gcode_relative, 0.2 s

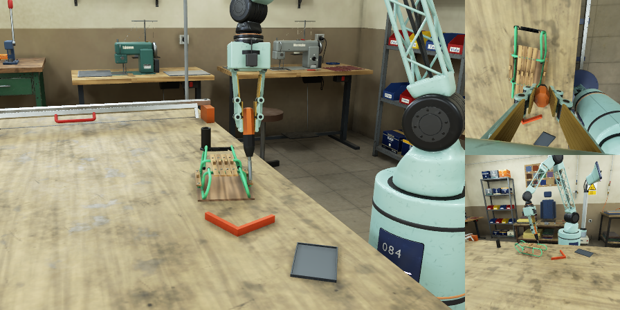R 215 -488 203, 11 14 -98, -83 56 -1, 33. Base. Camera 1208 527 547, -64 -70 -30, -74 67 1

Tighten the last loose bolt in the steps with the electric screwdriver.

G91 G1 X6.1 Y8.6 Z2.5 A-3.1 B2.2 C-0.1 S0.3
